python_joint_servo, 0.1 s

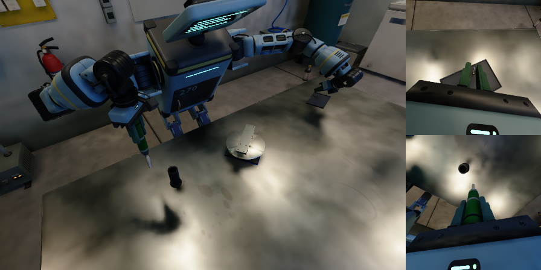R joints 142 71 -80 115 109 -113 2, 409 -369 282, 0 0 -100, 73 -69 0, 29. L joints 134 67 -132 62 -89 109 152, 355 666 60, -70 18 -69, 29 96 -5, 13. Torso joints 336. Base. Camera 894 -411 674, -65 35 -68, 52 85 -5
right.servo_j([2.482, 1.241, -1.399, 2.001, 1.906, -1.975, 0.028])
right.gripper.move(0.029)
left.servo_j([2.341, 1.169, -2.300, 1.090, -1.551, 1.898, 2.658])
left.gripper.move(0.013)
torso.move(0.336)
base.move(0.000, 0.000, 0.000)

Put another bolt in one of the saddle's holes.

right.servo_j([2.483, 1.240, -1.398, 2.000, 1.907, -1.977, 0.028])
right.gripper.move(0.000)
left.servo_j([2.292, 1.148, -2.301, 1.043, -1.543, 1.864, 2.704])
